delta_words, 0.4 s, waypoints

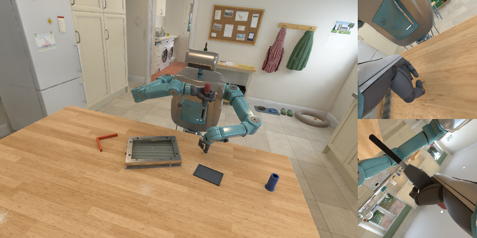R 220 345 878, 65 -2 -76, 76 -7 65, 0, tips 35 63 103, 20 36 69, 6 35 69. L 224 716 911, 1 100 -1, 30 -1 -95, 3, tips 17 -34 106, 18 -61 108, 6 -43 74. Base. Camera 1501, 5 48 87, 99 -10 0

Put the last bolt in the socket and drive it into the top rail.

R up 1 tipaway 0t499503499i501510486m500509490 L left 2 down 31 away 2 ccw 4 open 1t500499500i500501500m500500500
